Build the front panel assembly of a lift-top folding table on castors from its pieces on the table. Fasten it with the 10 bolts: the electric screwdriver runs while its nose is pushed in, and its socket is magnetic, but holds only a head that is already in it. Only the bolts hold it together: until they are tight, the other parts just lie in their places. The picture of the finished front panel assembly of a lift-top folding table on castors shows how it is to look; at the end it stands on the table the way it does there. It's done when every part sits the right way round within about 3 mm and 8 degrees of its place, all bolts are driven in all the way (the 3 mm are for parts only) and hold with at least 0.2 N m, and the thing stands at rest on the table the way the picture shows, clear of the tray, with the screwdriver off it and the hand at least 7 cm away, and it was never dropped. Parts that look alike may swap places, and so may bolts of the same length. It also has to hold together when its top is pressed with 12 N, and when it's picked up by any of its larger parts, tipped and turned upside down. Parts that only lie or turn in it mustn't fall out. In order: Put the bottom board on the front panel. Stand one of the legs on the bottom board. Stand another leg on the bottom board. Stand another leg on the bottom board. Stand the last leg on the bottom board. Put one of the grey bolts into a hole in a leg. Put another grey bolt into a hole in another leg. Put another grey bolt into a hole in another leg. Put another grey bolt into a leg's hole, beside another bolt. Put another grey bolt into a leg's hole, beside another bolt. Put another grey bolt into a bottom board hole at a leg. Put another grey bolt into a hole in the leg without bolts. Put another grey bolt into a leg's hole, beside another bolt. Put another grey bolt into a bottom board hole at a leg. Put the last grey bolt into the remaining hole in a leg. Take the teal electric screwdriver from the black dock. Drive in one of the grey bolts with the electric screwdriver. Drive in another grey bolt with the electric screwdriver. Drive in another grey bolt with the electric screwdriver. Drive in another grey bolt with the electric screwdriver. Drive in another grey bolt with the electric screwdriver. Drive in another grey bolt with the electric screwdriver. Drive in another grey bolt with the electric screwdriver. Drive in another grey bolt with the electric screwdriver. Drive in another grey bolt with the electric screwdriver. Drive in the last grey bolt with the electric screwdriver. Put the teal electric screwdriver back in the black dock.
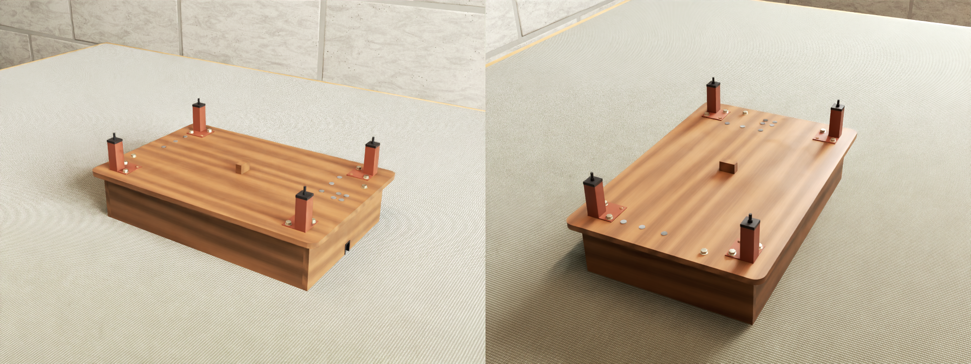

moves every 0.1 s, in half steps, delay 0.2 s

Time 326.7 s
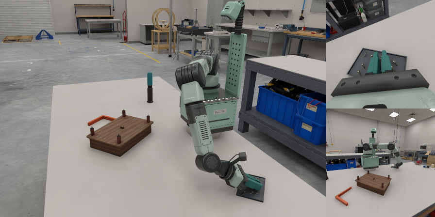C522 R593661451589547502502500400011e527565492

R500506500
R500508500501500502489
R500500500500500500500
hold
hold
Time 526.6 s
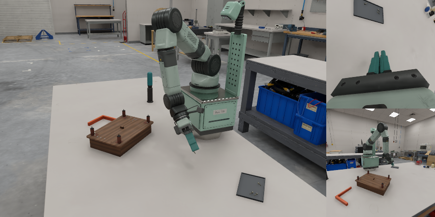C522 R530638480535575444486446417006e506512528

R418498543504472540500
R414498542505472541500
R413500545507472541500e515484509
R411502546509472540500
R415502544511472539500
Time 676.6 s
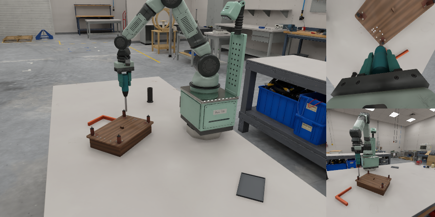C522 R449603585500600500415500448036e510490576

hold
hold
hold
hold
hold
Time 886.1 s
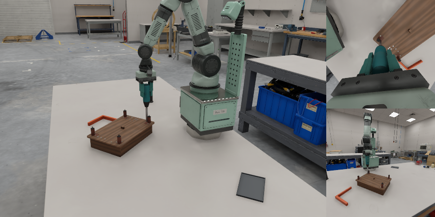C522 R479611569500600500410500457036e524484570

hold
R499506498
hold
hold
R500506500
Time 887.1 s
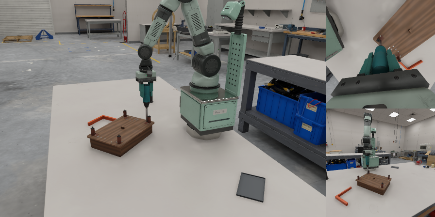C522 R479611569500600500410501457036e523484570

hold
hold
hold
hold
hold
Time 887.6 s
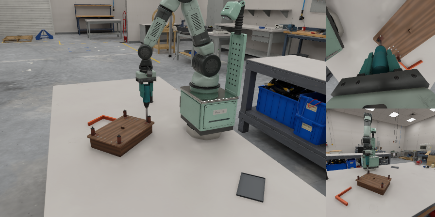C522 R479612569500600500410500457036e523485570

Re497504477
hold
hold
hold
hold
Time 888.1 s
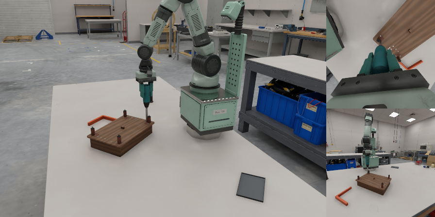C522 R479612569500600500410500457036e524485567

hold
hold
hold
hold
hold
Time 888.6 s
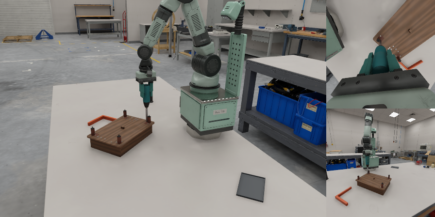C522 R479612569500600500410500457036e524485567

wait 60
R497500503496500500500
R492496508492500497500
R486498517485500491500
R480502529476500486500
R474506535473502483500
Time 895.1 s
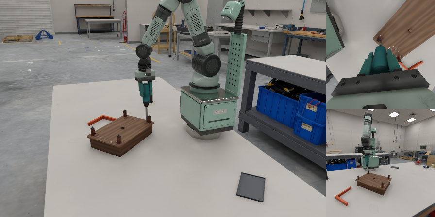C522 R477611571505600494410502456036e521485570

R472510536472502482500
R473512534476500485500
R475512533476500486500
R477496532485500491500
R476472535496502500500
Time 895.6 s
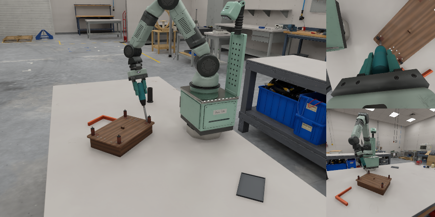C522 R471613580523592469411507455036e504494581

R484456548503504503500
R494452570503508501500
R503456586503514503500
R510460592506520504500
R514466592511524504500
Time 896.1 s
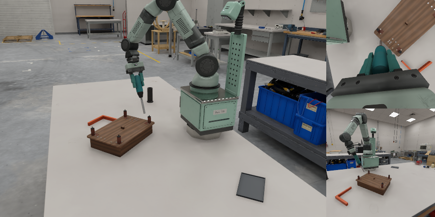C522 R468603596519592467408506462036e507492587

R517468598511530504500
R515472598511534506500
R516478600513534505500
R515482598514534502500
R514486596513534501500
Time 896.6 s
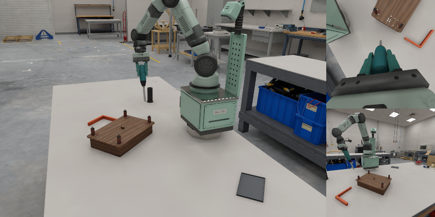C522 R471596620508596472401504486036e513490592

R512488597513534501500
R512490595513534501500
R509492594513534501500
R506494593515534500500
R506496593514534498500
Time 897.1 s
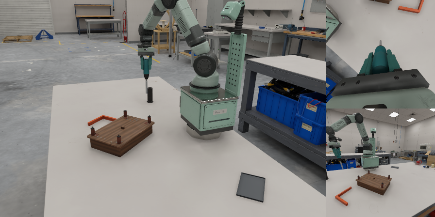C522 R475593649499599485402502522036e513491599

R505496592514534498500
R504496592512530497500
R503496595510526498500
R504496594508522499500
R504496588508516499500
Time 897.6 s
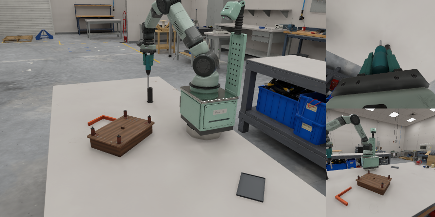C522 R476592672499600496412501548036e507497606

R504506568504508498500
R502522549
R500538529
R500548511502500499500
R501554502
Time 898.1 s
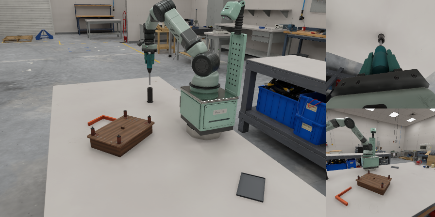C522 R477597691500600500417500556036e501508620

R499558498
R500556500
R500554500
R500548500
R502540499
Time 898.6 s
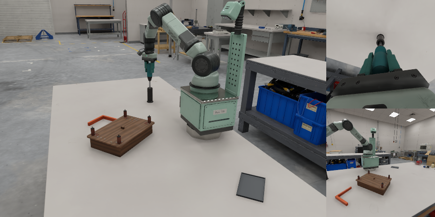C522 R477613692500600500417500556036e498514623

R502528499
R500520500
R499510498
R500502500
R498498501
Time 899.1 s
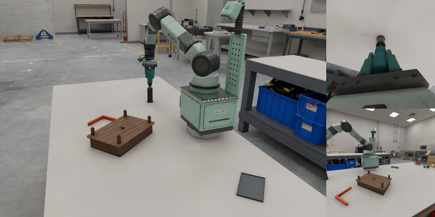C522 R478621691500600500417500556036e496518625

hold
hold
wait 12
R503502501
R503508501
R501510502
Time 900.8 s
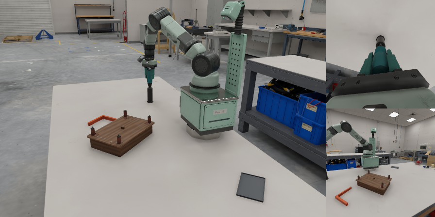C522 R478621692500600500417500556036e496518626

R500508500
R500508500
R500510500
R502510499
R502508499
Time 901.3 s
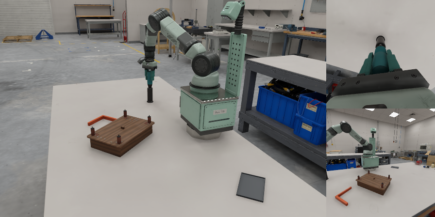C522 R478624692500600500417500556036e495520627

R501508502
R501508502
R500498500500500500500
hold
hold
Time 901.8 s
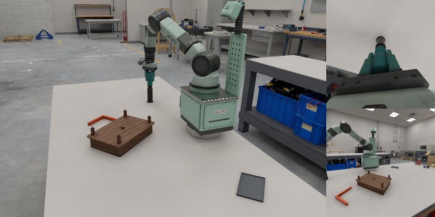C522 R478626692499600500417500556036e496520627

hold
hold
R500500500500500500518
hold
hold
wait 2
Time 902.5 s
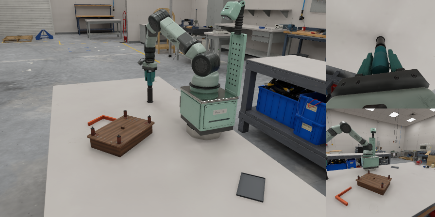C522 R478626692499600500417500556054e496520627

R500492500
R500480500
R500466500
R502456499
R500446500
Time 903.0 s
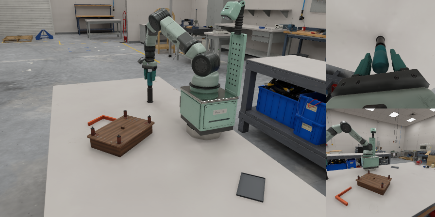C522 R478622692499600500417499556054e496518626

R499442498
R500450500
R501460502
R500476500
R500488500
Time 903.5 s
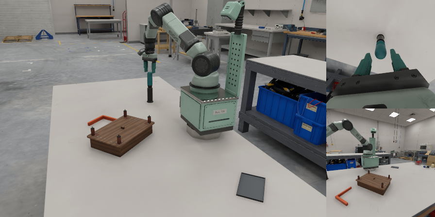C522 R478608692499600500417499556054e499512622

R500494500
hold
hold
hold
hold
